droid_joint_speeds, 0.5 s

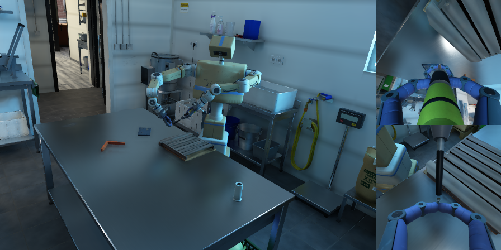R joints 74 49 -89 64 -67 34 102, 416 -300 93, -6 64 -76, 100 9 0, 0, tips 0 -7 130, 0 6 130. L joints 88 -12 -99 63 -39 8 1, 403 -199 186, 4 -67 -74, 98 16 -10, 24, tips 0 22 130, 0 -18 129. Torso joints 508. Base. Camera 2334 174 894, -91 -17 -37, -20 98 7

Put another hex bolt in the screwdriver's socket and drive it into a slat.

[0.00, 0.00, 0.00, 0.00, 0.00, 0.00, 0.00, 1.00, 0.000, 0.000, 0.000, 0.000, 0.000, 0.000, -0.01, -0.04, -0.01, -0.06, -0.01, 0.02, 0.01, 0.93, 0.000, 0.000, 0.000, 0.000, 0.000, 0.000, 0.000, 0.000, 0.000, 0.000]
